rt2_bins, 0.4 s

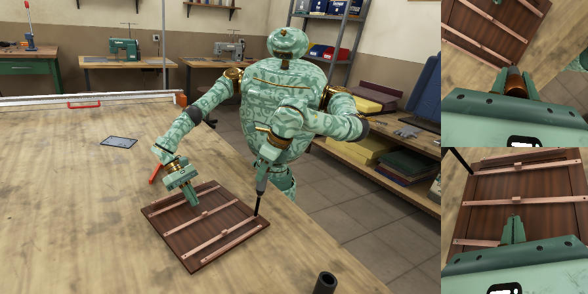R 705 -84 31, 13 70 -71, 98 -19 0, 2. L 638 111 176, -3 -22 -98, -99 10 0, 30. Base. Camera 1309 275 598, -81 -38 -45, -46 89 8

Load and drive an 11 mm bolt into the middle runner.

0 129 129 122 128 128 128 255 128 128 128 128 128 128 254 128 128 128
